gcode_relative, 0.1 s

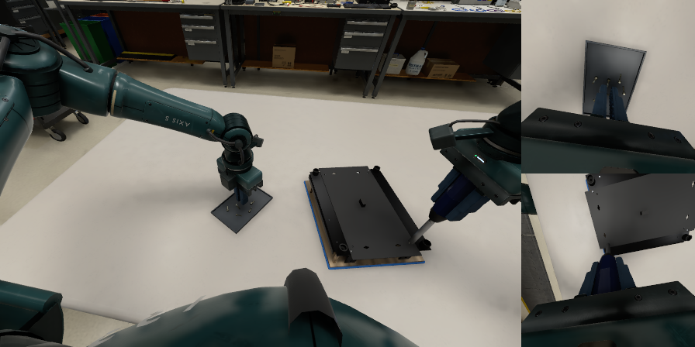R 383 -264 945, -1 0 -100, 97 25 -1, 29. L 455 125 791, 1 0 -100, -56 -83 0, 7. Base. Head 10 45. Camera 109 14 1243, 70 12 -71, 17 -98 0

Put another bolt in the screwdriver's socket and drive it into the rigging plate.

T1 G91 G1 X0.0 Y0.0 Z0.0 A0.0 B0.0 C0.0 S0.0
T2 G91 G1 X0.2 Y0.6 Z-3.4 A0.2 B0.1 C-1.5 S8.5
